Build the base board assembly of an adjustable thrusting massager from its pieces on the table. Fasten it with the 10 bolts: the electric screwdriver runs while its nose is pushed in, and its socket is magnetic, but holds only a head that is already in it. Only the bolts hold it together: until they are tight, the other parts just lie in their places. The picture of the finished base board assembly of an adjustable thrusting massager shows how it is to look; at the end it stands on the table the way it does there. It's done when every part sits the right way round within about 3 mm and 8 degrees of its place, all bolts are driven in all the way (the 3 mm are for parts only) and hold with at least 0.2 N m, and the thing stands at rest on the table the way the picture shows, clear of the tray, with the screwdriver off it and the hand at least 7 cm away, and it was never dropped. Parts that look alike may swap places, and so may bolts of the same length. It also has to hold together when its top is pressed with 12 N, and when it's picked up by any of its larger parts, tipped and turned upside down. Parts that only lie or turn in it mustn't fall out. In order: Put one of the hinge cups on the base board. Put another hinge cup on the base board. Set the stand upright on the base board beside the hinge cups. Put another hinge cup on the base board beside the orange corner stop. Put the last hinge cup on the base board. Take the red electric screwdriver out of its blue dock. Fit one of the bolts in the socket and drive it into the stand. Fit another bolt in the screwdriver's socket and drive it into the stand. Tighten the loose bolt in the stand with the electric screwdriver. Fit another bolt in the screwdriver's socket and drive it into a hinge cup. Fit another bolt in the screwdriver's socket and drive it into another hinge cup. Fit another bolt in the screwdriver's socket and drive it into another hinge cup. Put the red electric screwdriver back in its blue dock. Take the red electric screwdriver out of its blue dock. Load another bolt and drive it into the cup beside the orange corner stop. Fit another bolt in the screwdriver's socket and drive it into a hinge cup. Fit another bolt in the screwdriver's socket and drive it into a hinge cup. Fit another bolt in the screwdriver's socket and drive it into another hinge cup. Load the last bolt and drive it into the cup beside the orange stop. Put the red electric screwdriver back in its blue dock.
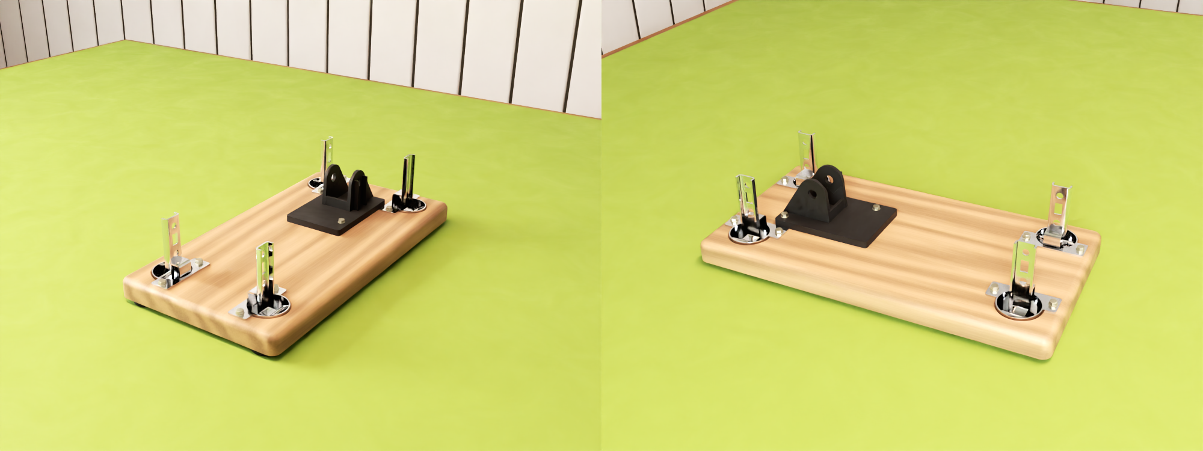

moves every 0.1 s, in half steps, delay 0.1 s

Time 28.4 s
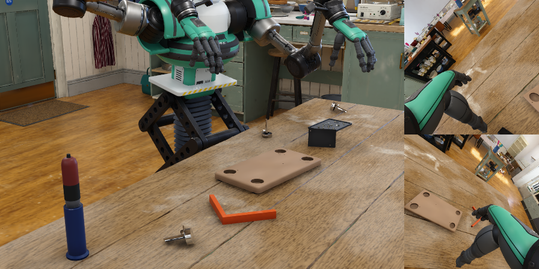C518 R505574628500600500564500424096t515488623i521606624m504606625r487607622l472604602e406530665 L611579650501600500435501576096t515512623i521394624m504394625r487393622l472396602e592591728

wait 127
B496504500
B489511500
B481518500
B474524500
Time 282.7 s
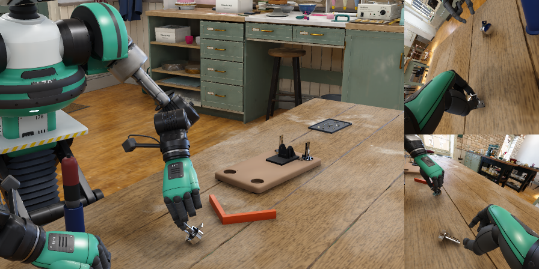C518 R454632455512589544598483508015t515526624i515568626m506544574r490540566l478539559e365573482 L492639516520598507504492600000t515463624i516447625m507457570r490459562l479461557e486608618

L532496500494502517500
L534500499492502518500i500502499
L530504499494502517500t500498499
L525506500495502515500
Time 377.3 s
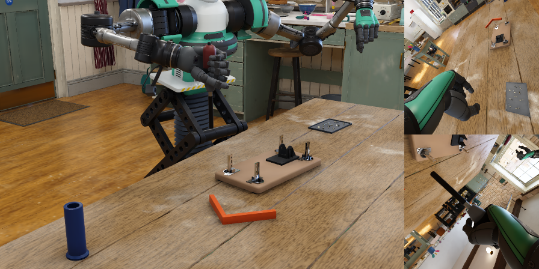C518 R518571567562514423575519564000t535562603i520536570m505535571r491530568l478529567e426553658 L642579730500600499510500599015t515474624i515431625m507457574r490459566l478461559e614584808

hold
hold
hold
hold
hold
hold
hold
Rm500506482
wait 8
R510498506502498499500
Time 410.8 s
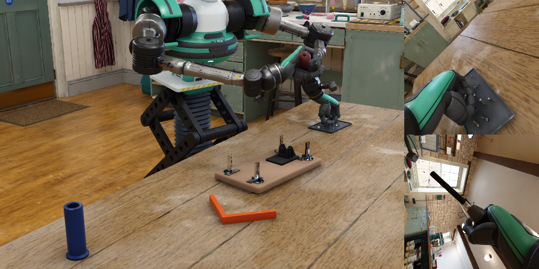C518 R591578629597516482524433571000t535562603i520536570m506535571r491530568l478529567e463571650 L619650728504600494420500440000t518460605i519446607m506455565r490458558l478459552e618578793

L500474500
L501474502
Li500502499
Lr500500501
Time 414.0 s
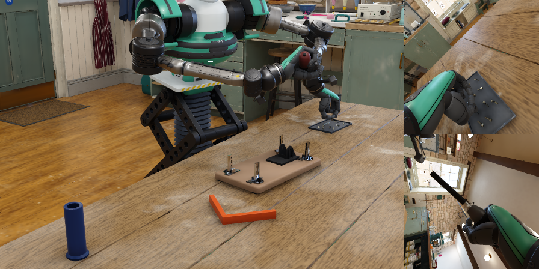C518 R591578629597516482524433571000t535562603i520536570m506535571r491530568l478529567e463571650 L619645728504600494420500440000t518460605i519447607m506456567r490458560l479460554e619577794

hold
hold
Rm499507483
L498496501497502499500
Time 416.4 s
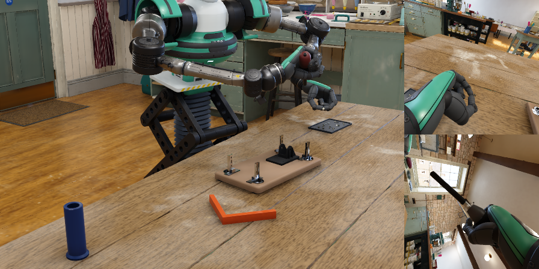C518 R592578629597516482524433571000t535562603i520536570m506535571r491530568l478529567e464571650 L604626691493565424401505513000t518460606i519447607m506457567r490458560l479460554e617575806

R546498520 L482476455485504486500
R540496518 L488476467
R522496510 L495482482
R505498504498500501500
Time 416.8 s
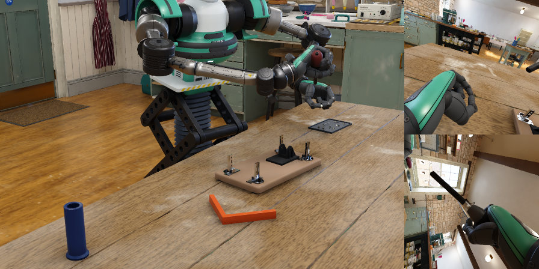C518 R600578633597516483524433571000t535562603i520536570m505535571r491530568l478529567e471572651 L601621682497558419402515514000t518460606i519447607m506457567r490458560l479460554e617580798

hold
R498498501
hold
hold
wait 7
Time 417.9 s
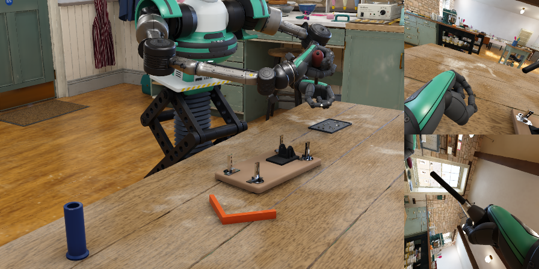C518 R600578633597516482523434571000t535562603i520536570m506535571r491530568l478529567e472572651 L601621682497558419402515514000t518460606i519447607m506457567r490458560l479460554e617580797

hold
Rm500507483
hold
Rr498510481
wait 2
R501508506500502504500 L498500501498498497500
R506522515499508510500 L498500501498494492500
R512540525496516514500 L499500503497488486500e497514479
R515554535494522517500r499510481 L499500503495484482500
R517560541495520519500 L498500501495484482500
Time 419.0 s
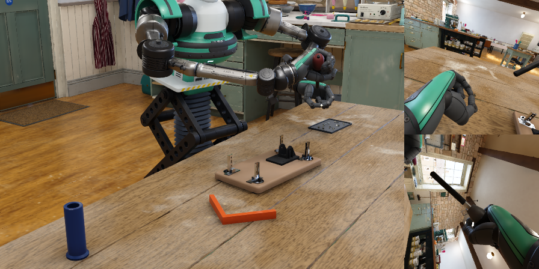C518 R602583635595520476531436570000t535562603i520536570m506535571r491530568l478529567e470573651 L601621682504557418403520510000t518460606i519447607m506457567r490458560l479460554e617582795

R514554545496516514500m499506483 L497500502497488486500
R513544543498510508500 L499498503497492490500
R508536539
R506520527
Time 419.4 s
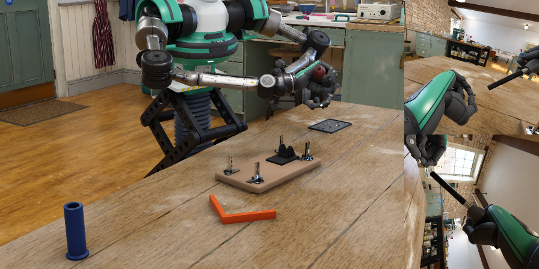C518 R605595643589528465545442568000t535562603i520536570m505535571r491530568l478529567e469582654 L601621683517553417405530500000t518460606i519447607m506457567r490458560l479460554e615586791

hold
hold
R498498501
hold
hold
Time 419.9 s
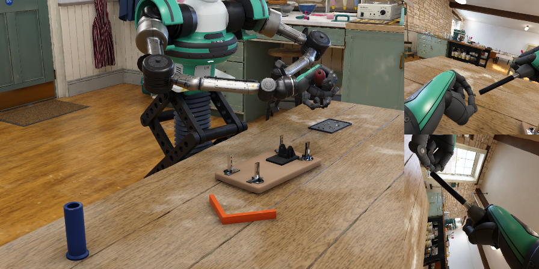C518 R606598647589529464546442568000t535562603i520536570m505535571r491530568l478529567e470586655 L601621683517553417405531500000t518460606i519447607m506457567r490458560l479460554e615586791

hold
hold
hold
hold
hold
Rm500507483
Rr499510482
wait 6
Lt500498500i500502499
L497498499499496507500t501498499i501503498m500499499r500500499l500500499
L497498499499492514500
L496496498498490522500t500497499m500499498r500500498l500499499
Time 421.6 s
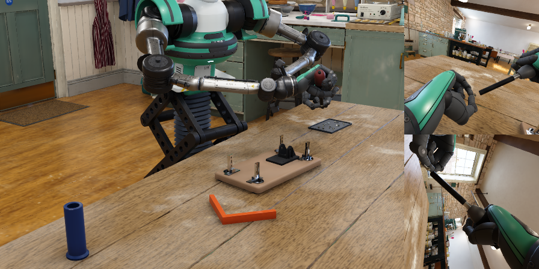C518 R606598647589529464546442568000t535562603i520536570m505535571r491530568l478529567e470585655 L601621683517553417404527498000t518459606i519447607m506456567r490458559l479460554e615586790

L498496497497488527500r500499498l500499499
Ri501509488 L498494497498486529500
L498496497499486526500
L497498495497490520500
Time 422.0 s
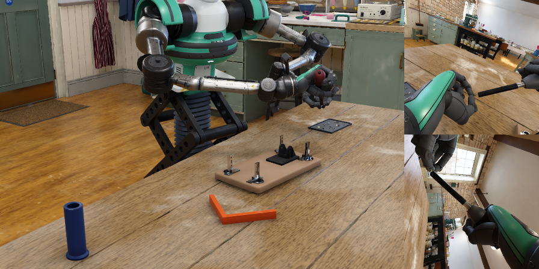C518 R606598647589529464546442568000t535562603i520536570m505535571r491530568l478529567e470585655 L601620682514555418401508489000t518459606i520447607m506455565r490457558l478459552e614588789

L497498495498494513500e493514495
L498496497501496506500
L499494498501498502500
L498494497
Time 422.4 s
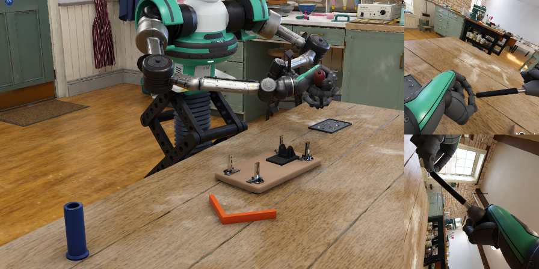C518 R606598647589529464546442568000t535562603i520536570m505535571r491530568l478529567e470586655 L600620681513556418401500484000t518459606i520447607m506455565r490457557l478459552e613590787

L498496497
L499496498502506495500
L500496500502514487500
L501498502502520483500
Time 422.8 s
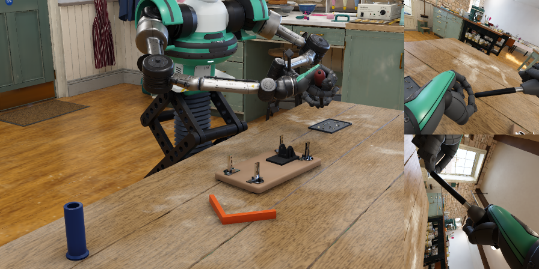C518 R606598646589529464546442568000t535562603i520536570m505535571r491530568l478529567e470585655 L600619680512556418401503487000t517459606i520447607m506455565r490457557l478459552e613590787

L501498502503520480500
L500498500501512474500
L499498498500504468500
L497498499498496464500t501497498
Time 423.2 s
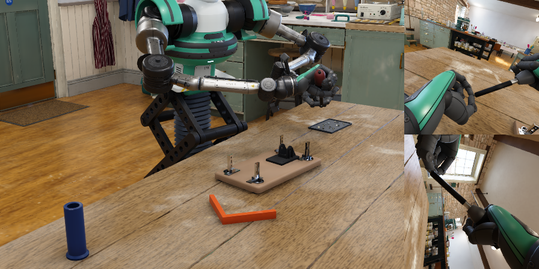C518 R606598647589529465546442568000t535562603i520536570m505535571r491530568l478529567e470585655 L600619680513555418402520498000t517459606i520447607m506455565r490457557l478459552e614588790

L498500501496490465500
L500500500499502487500
Ri500509488 L503500501503516510500
L504498500507524524500e520460539
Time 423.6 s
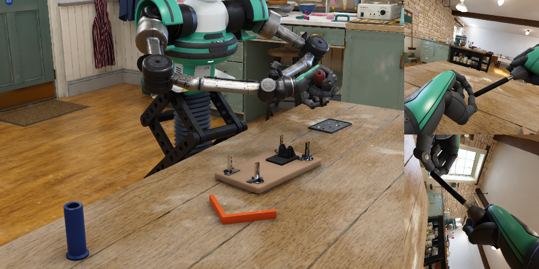C518 R606598646589529464546442568000t535562603i520536570m505535571r491530568l478529567e470585655 L601619680521552417406535498000t518459606i520447607m506455565r490457557l478459552e613591787

L503498501509526527500
L503496501510526529500i500503499
L503498501510524529500
L503496501508522526500
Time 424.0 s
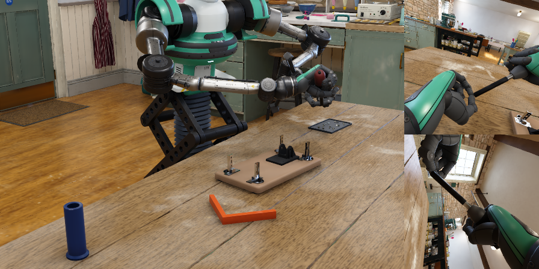C518 R606598647589528464546442568000t535562603i520536570m505535571r491530568l478529567e470586655 L600619680495559419403515517000t518459606i519447607m506455565r490457557l478459552e617583796

L503496501505518520500
L500496500500504504500
L498498501498488488500
L496500500494480478500
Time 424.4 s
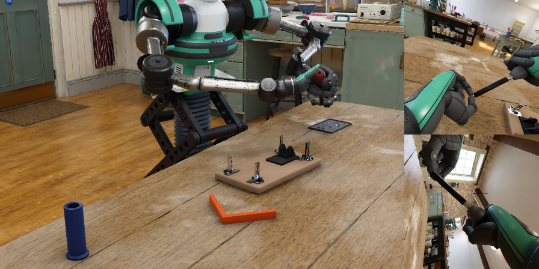C518 R606598647589528464546442568000t535562603i520536570m505535571r491530568l478529567e470586655 L600619680484560421403507524000t518460606i519447607m506455565r490457557l478459552e618578801

L496498498492480474500
L496498498493480476500e493528463
L497498499493480479500
Rm500506482 L497498499494488485500
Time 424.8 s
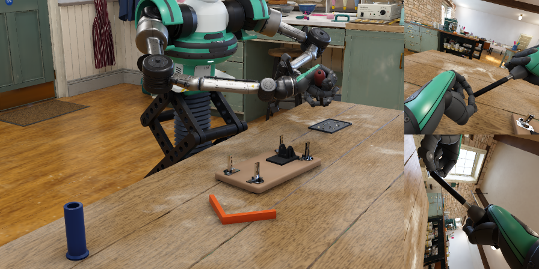C518 R606598646589529464546442568000t535562603i520536570m505535571r491530568l478529567e470585655 L600619680506557418403524510000t518459606i519447607m506455565r490457557l478459552e616584794

Rr498510482
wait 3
Rr499510482 Lt501497499
Lt501498499i500502499
L501498502m500501501r500501501l501501501
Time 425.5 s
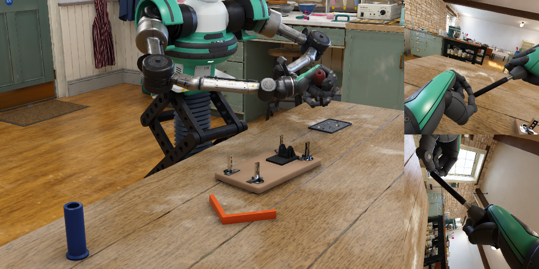C518 R606598646589529465546442568000t535562603i520536570m506535571r491530568l478529567e470585655 L600619680511555417404528506000t517459606i519447607m506455565r490457557l478459552e615587792

L502500503t501499499i500501499m500501502r500501502l501501502
L502504508m500501503r500501503
L501506511m500500503l500500502
L502508512t500499500r500500502
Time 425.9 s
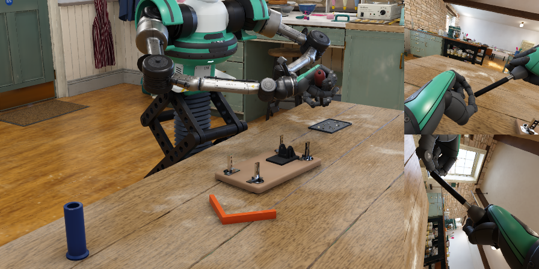C518 R606598647589529464546442568000t535562603i520536570m506535571r491530568l478529567e470586655 L601619681511555417404528506000t518460606i519447607m506457567r490459560l479460554e615586792

L504508511i500501500m500500502
L503508510l500501501
L501504506r500501501
Rm499507483 L499502503m500500501l500500501
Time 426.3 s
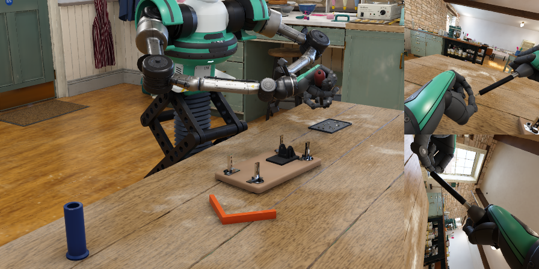C518 R606598647589529464546442568000t535562603i520536570m506535571r491530568l478529567e470586655 L602621683511555417404528506000t518459606i519447607m507457569r490459562l479460556e615586795

hold
L500498500r500500501
hold
Lm500500501
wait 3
Ri501509488
hold
Rm500507483
hold
hold
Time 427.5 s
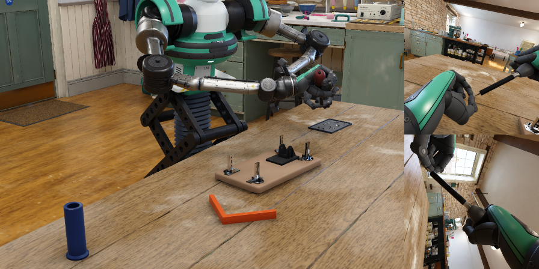C518 R606598647589529464546442568000t535562603i520536570m505535571r491530568l478529567e470586655 L602621683511555417404528506000t518459606i519447607m507457571r490459563l478460557e615586795

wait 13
Ri500509488
hold
hold
hold
hold
hold
hold
hold
hold
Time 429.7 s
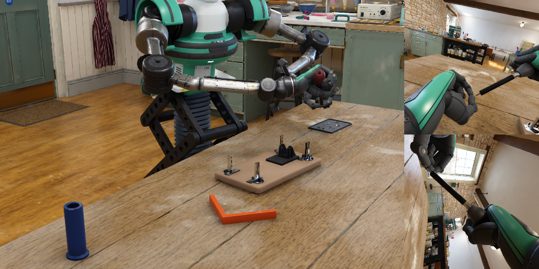C518 R606598647589529464546442568000t535562603i520536570m505535571r491530568l478529567e470586655 L602621683511555417404528506000t518459606i519447607m507457571r490459563l478460557e615586795

hold
hold
hold
hold
Rr499510482
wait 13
Ri501509488
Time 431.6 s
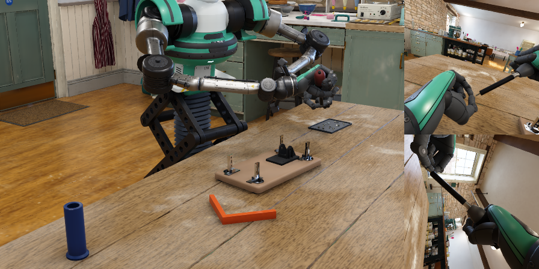C518 R606598647589529464546442568000t535562603i520536570m505535571r491530568l478529567e470586655 L602621683511555417404528506000t518459606i519447607m507457571r490459563l478460557e615586795

hold
hold
hold
hold
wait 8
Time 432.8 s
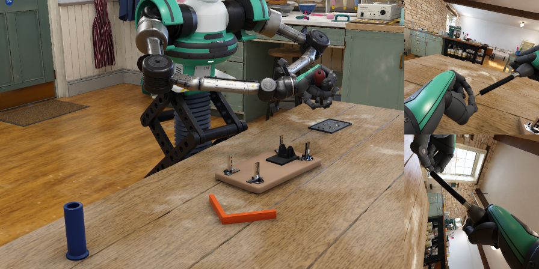C518 R606598647589529464546442568000t535562603i520536570m505535571r491530568l478529567e470586655 L602621683511555417404528506000t518459606i519447607m507457571r490459563l478460557e615586795

hold
hold
hold
Ri500509488
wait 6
Ll501500501
R496488489 L499498503506502499500t500493496i501506496l501500500
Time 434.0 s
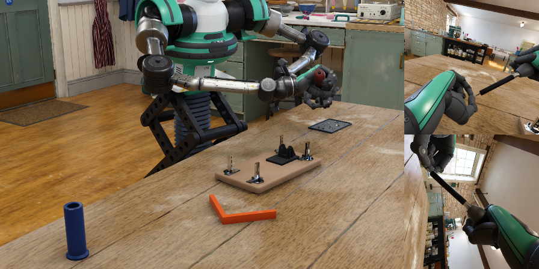C518 R606598647589529464546442568000t535562603i520536570m505535571r491530568l478529567e470586655 L602621683511555417404528506000t518459606i519447607m507457571r490459563l478460557e615586795

R489474472 L500498504514504497500t502486491i503512492m500499498r500500498l500500499
R474468458490498503500 L503498505522506494500t503481486i504517487m500500497r500500497l500500498
R461474451476494507500 L504500507528508493500t503481486m500500497l500500498
R454480452467492507500 L504500507535510492500m500500497r500500497l500499498
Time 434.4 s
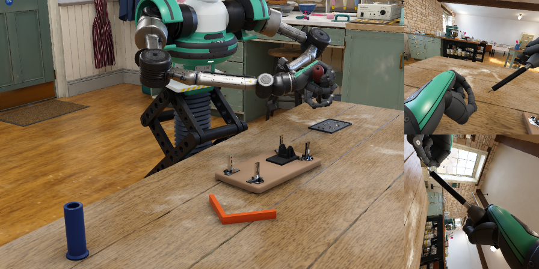C518 R602593640589527464545447571000t535562603i520536570m505535571r491530568l478529567e468581653 L602621684510564424405530513000t518458606i519448607m507457568r490459561l479460555e616584795

R455486457465492508500 L502498508536512491500t503481486i504517487m500500497l500499498
R455490461465492508500 L502498508536510491500m500500497r500499497l500499498
R457490460463492507500 L504500507536510491500m500499497l500499498
R457490460464492509500 L504500507537510493500t503481486i504518487r499499498l500499498e509476483
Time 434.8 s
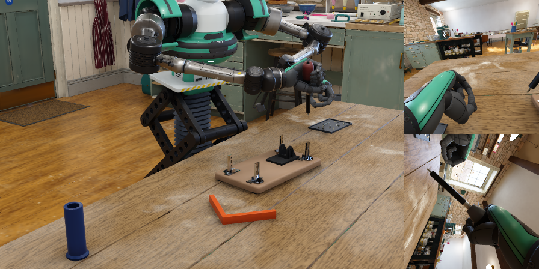C518 R593591631590522463543469585000t535562603i520536570m505535571r491530567l478529567e461570650 L603622686510581442409531527000t518457606i519448607m507456565r490459558l479459553e618580794

R456490463464492509500 L503500505535510494500m500499499r499499499
R454488464465492508500 L503500505535510492500
R455490461465492508500 L503500505536510491500t503480485r500499499
R454490459465492508500i501509488 L503500505536510491500r500499499
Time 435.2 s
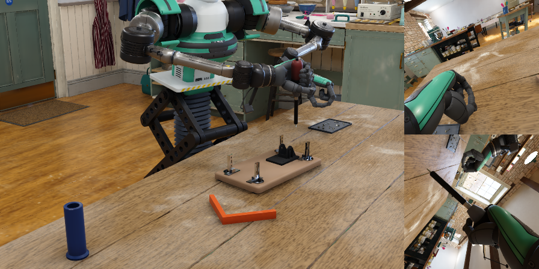C518 R583589623591516462539495592000t535562603i520536570m505535571r491530567l478529567e456563649 L604623688512593464413527542000t518458606i519449607m507455563r490458556l478458551e619576791

R455492461465492508500 L503504505536512491500
R463512468470494508500 L503504505536512491500i504518486
R475536475478496506500 L504502507536510491500t503480485
R485558486487498505500 L504504507535510494500e501484465
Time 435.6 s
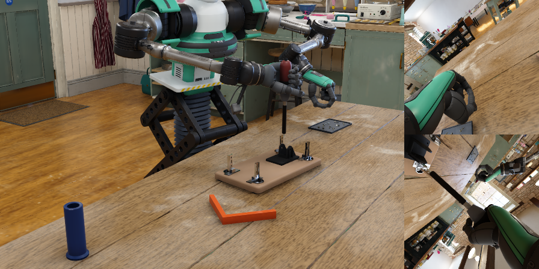C518 R575590615593511464534519592000t535562603i520536570m505535571r491530567l478529567e451559649 L605624690516598489419520555000t518457606i519448607m507455563r490457556l478458551e619574785

R495562496e509522500 L503504505535512494500
R500554500r498510483 L503504505535514494500
R501538502 L502504508534514495500
R498522501 L503504510533516497500
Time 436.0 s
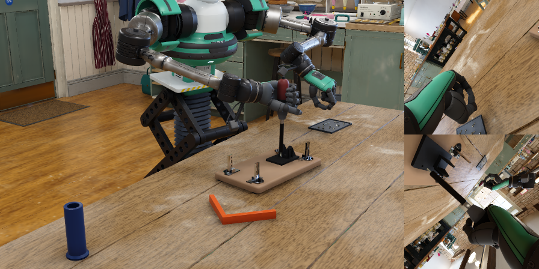C518 R574602614593511464533523592000t535562603i520536570m505535571r491530567l478529567e453564649 L606625692521597513425507566000t518457606i519448607m507455563r490457556l478458551e619571778

L505504509532520500500
L502504508531522503500
R501498502 L502504508530524504500
L503504510529524507500
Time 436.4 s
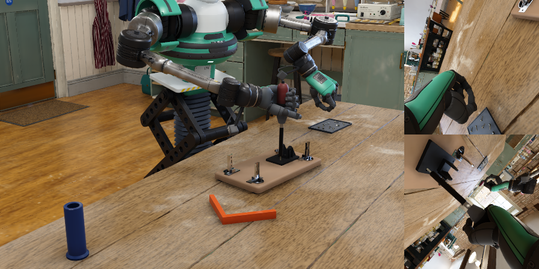C518 R574604614593511464533523591000t535562603i520536570m505535571r491530567l478529567e453565649 L607626694524592532435490576000t518457606i519448607m507455563r490457556l478458551e619569774

L503506510526524509500
L503506510525526511500
L504506511524526514500
L504504511522526515500
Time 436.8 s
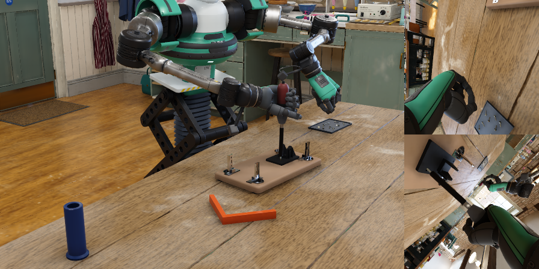C518 R574604614593511464533523591000t535562603i520536570m505535571r491530567l478529567e453565649 L607628697526585545452471583000t518457606i519448607m507455563r490457556l478458551e619568773

R498498501500500500500 L503504510522526515500
L503504510522528515500e501490497
L505504509522528515500
Rr499510483 L506504510522526515500
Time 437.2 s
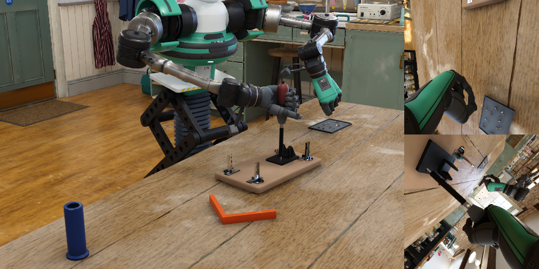C518 R573604614593511464533523591000t535562603i520536570m505535571r491530567l478529567e453565649 L608629699527580554473452584000t518457606i519448607m507455563r490457556l478458551e619567773

R501498502 L503504510522526515500
L503506510522526515500
L503506510522526515500
L504506511520528514500
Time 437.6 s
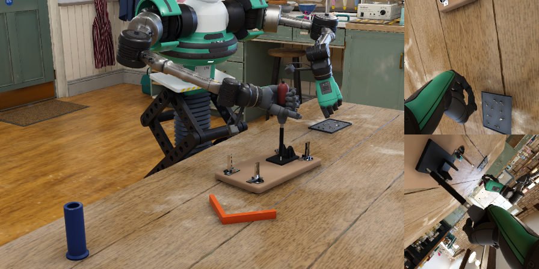C518 R574604614593511464533523591000t535562603i520536570m505535571r491530567l478529567e453565649 L610630702529573562495437577000t518457606i519448607m507455563r490457556l478458551e619567771

L504504511518528515500m500500499
L502504512518528515500t502483488i503516489m500499499r500499499l500500499
L502504512516530516500t503481486i504517487
L502504512513532518500t502483488i503515489
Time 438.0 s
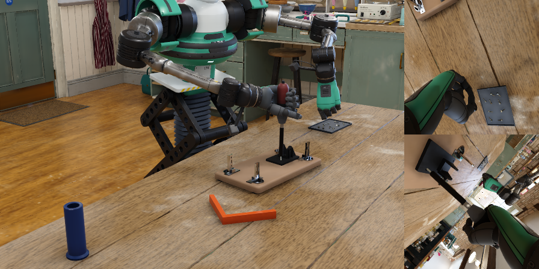C518 R574604614593511464533523591000t535562603i520536570m505535571r491530567l478529567e453565649 L610631704535568565518427566000t518457606i519449607m507455562r490457555l478458551e618567769

Ri500509488 L502504512509532520500t503481486i504518487
L503504514506530519500t502484488i503515489m500501501r500501501l500501501
L503502514502530520500t501491494i502508495m500502506r500502504l501501503e504496516
L503502514498532522500t500502499i500497500m499500508r500503506l501503505
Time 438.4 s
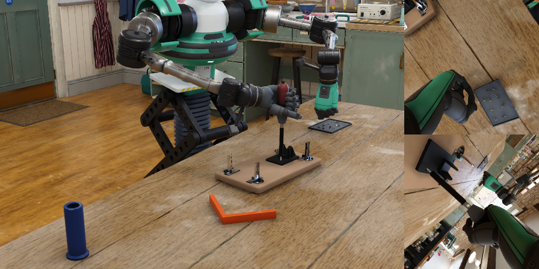C518 R574604614593511464533523591000t535562603i519536570m505535571r491530567l478529567e453565649 L611632707540569560542428555000t518457607i519449608m507455563r490457556l478459551e618568770

L503502514497532523500t500501500i500499501m499501509r500502509l501502508
L503504517495530524500t499505500i499495501
L505500513492528523500t500502500i500499500m500501504
L505500513492528523500t500504500i500497500m500500502
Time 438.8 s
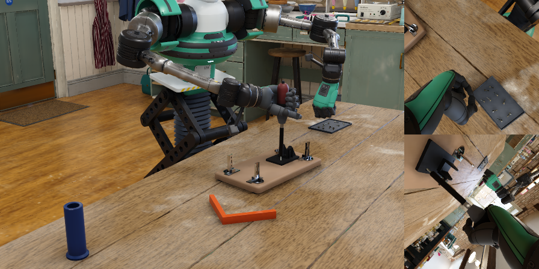C518 R574604614593511464533523591000t535562603i519536570m505535571r491530567l478529567e453565649 L612633709541577548565438544000t517461606i519445608m506457573r490460565l479461559e619568775

L505502513492530523500t500501500i500499500r500500501
L508502514492530523500t500502500i499497500
Ri501509488 L508502514492528523500i500499500
L506500515492528523500t500502500i500498500
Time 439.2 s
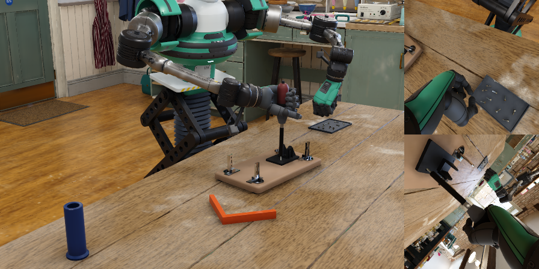C518 R574604614593511464533523591000t535562603i519536570m505535571r491530567l478529567e453565649 L613634711536586535582453531000t518463606i519443608m506457574r490460566l479461559e620569780

L505502513492530523500t500501500i500499500
L505502513492530523500t500502500i499498500
L506502515492528523500t500501500
L506502515492528523500t500502500
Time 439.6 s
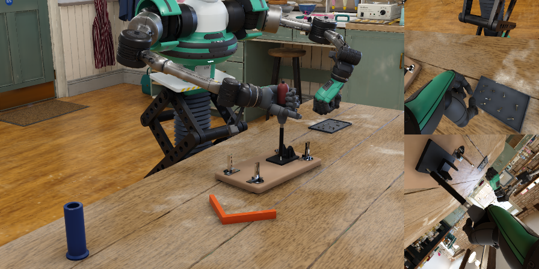C518 R574604614593511464533523591000t535562603i520536570m505535571r491530567l478529567e453565649 L614634714527593523594469514001t517465606i518441608m506457574r490460566l479461559e620570784

L506504515492530523500
L508504514494530522500i500499499e499502498
L507504512494528522500
L504504511492528523500t500501500i500499500
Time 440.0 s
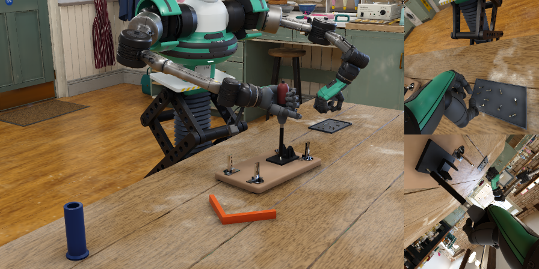C518 R574604614593511464533523591000t535562603i520536570m505535571r491530567l478529567e453565649 L615635716515598513599485494003t517466606i518440608m506457574r490460566l479461559e620572785

L505504513492528523500
L506514510495522516500
L503526505499514510500
L498524501
